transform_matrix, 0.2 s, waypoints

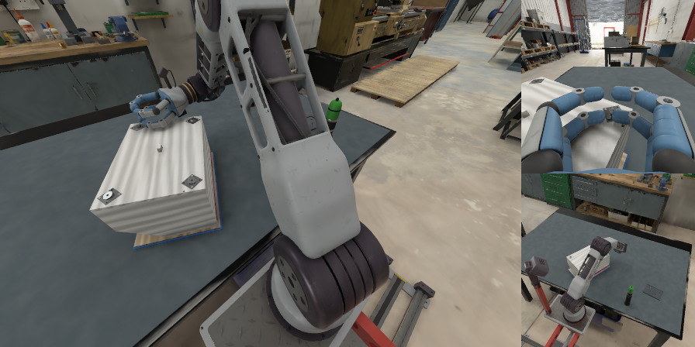R 886 103 192, -7 99 -13, 100 7 1, 9, tips 18 -13 130, 18 12 130, -18 13 131, -18 -12 131. Base. Camera 311 138 441, 53 -45 -72, -65 -76 0
matrix: -0.023 0.997 -0.072 0.886 0.124 0.074 0.990 0.103 0.992 0.014 -0.125 0.192; gripper: 0.009; thumb: 0.018 -0.013 0.130; index: 0.018 0.012 0.130; middle: -0.018 0.013 0.131; ring: -0.018 -0.012 0.131
base: 0.000 0.000 0.000

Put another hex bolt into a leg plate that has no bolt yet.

matrix: -0.024 0.997 -0.072 0.886 0.136 0.074 0.988 0.103 0.990 0.014 -0.137 0.198; gripper: 0.008; thumb: 0.018 -0.012 0.130; index: 0.018 0.012 0.131; middle: -0.018 0.012 0.131
